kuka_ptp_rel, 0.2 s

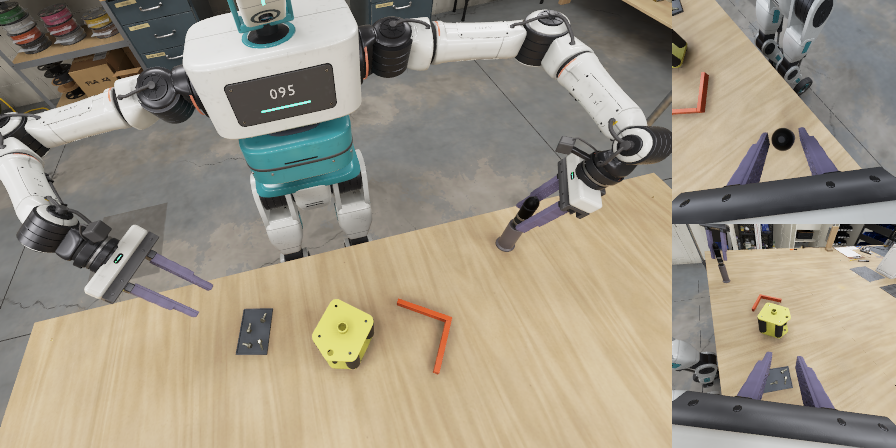R joints 55 88 -56 121 -66 51 -38, 431 -245 239, 34 62 -70, 87 -48 0, 44. L joints 74 82 -81 81 -72 94 59, 359 485 136, -19 -33 -93, -87 49 0, 54. Torso joints 364. Base. Camera 712 31 799, -56 2 -83, 19 98 -11

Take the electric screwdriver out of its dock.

L: PTP_REL {A1 -0.03, A2 0.09, A3 0.02, A4 0.15, A5 -0.02, A6 -0.08, A7 0.07}
L: GRIP(14.5)
